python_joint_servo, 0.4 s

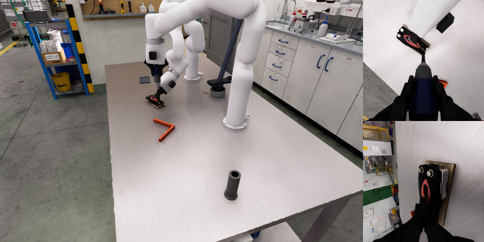R joints 5 12 41 150 -144 39 67, 399 -31 54, 74 32 -59, -54 -23 -81, 0. L joints 32 -3 8 120 0 63 99, 410 43 230, 0 0 -100, -87 50 0, 34. Camera 621 1123 645, -26 -79 -56, -95 31 0
right.servo_j([0.088, 0.214, 0.712, 2.615, -2.506, 0.687, 1.166])
right.gripper.move(0.000)
left.servo_j([0.554, -0.054, 0.131, 2.095, 0.005, 1.103, 1.731])
left.gripper.move(0.034)

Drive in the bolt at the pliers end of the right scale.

right.servo_j([0.088, 0.214, 0.712, 2.615, -2.507, 0.688, 1.168])
left.servo_j([0.554, -0.049, 0.132, 2.104, 0.005, 1.090, 1.731])
left.gripper.move(0.000)
